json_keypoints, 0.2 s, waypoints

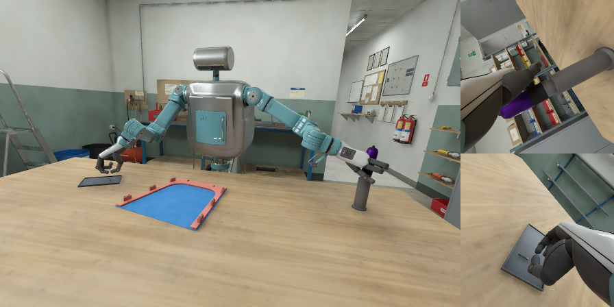R 626 -213 31, 7 5 -100, 64 -77 1, 0, tips 18 37 106, 19 57 108, 7 43 74. L 335 764 155, -67 66 -35, -70 -72 -1, 0, tips 64 -95 80, 23 -81 105, 5 -84 111. Base. Camera 1187 598 353, -89 -40 -24, -42 91 4
{"right": {"points": [617.2, -218.4, 151.0, 619.4, -204.9, 31.4, 632.2, -220.3, 31.5], "thumb": [17.5, 37.0, 106.3], "index": [18.6, 57.5, 108.0], "middle": [6.5, 43.1, 74.5]}, "left": {"points": [414.9, 685.7, 196.8, 327.7, 757.2, 154.6, 341.7, 771.5, 154.8], "thumb": [64.1, -95.4, 79.9], "index": [22.7, -80.7, 104.5], "middle": [4.5, -83.7, 110.8]}, "base": [0.0, 0.0, 0.000]}

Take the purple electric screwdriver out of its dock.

{"right": {"points": [617.5, -219.0, 150.9, 619.5, -204.9, 31.4, 632.4, -220.2, 31.4], "thumb": [17.2, 36.5, 105.9], "index": [18.1, 57.6, 107.5], "middle": [6.5, 43.2, 74.6]}, "left": {"points": [400.1, 688.1, 193.2, 312.6, 760.1, 152.5, 326.7, 774.3, 152.2], "thumb": [64.2, -95.5, 79.6], "middle": [4.6, -83.0, 111.1]}, "base": [0.1, -0.6, 0.000]}
